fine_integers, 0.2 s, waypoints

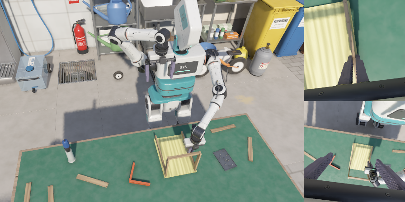R 306 -211 554, 0 0 -100, 0 100 0, 128. L 514 -20 45, -12 0 -99, 4 100 0, 9. Base. Camera 1283 -536 1395, -68 20 -71, 24 97 4
30617,-21056,55373,7,31385,15,12800,51405,-1985,4482,-533,-30159,-21,903,0,0,0

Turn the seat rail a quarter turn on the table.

30654,-21075,55361,8,31388,23,12800,51465,-2030,4385,-747,-30227,-40,3138,1,-3,-1
